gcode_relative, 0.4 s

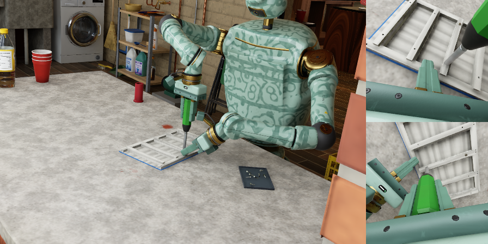R 540 7 901, 0 -1 -100, 0 -100 1, 31. L 570 39 786, 27 -72 -64, -94 -34 -1, 0. Base. Camera 1642 1023 1415, -69 -64 -34, -70 70 9

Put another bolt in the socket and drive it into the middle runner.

T1 G91 G1 X0.0 Y-0.1 Z-0.5 A0.0 B0.0 C0.0 S20.7
T2 G91 G1 X0.0 Y0.0 Z0.0 A0.0 B0.0 C0.0 S0.1
